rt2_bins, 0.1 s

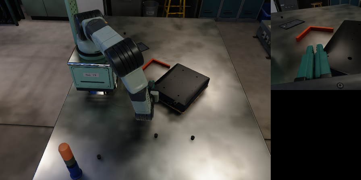R 289 -81 88, 13 98 -15, 99 -11 9, 6. Camera 266 -872 831, -5 70 -71, 100 7 -1

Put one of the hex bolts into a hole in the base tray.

0 128 127 127 128 128 128 240
